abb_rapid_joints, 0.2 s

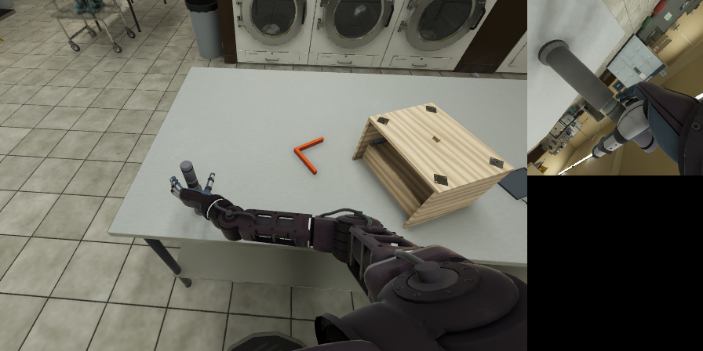R joints 30 27 -64 89 -50 -31 0, 582 -46 138, 96 -27 -8, 25 96 -14, 81, tips 13 -10 103, 17 90 104, 4 90 105, -11 90 103, -24 88 86. Torso joints 734. Base. Head -26 51. Camera 119 -35 689, 56 -27 -78, -44 -90 0
MoveAbsJ [29.6,27.5,-63.8,89.0,-49.6,-31.1,-0.4], vmax, fine, tool0;
g_MoveTo 80.6;
Set_thumb [12.6,-10.3,103.3];
Set_index [17.2,89.5,104.0];
Set_middle [3.8,89.6,105.0];
Set_ring [-10.7,89.8,102.6];
Set_little [-23.5,87.7,85.8];
Set_torso [733.6];
Set_base [0.0,0.0,0.0];
Set_head [-25.8,51.4];

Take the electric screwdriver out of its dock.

MoveAbsJ [31.9,25.8,-62.1,82.7,-50.9,-26.3,2.2], vmax, fine, tool0;
Set_thumb [13.1,-10.4,103.7];
Set_index [17.2,89.5,104.1];
Set_middle [3.8,89.8,105.0];
Set_ring [-10.6,89.9,102.6];
Set_little [-23.2,88.2,85.9];
Set_base [0.0,0.1,0.0];
Set_head [-25.7,51.4];
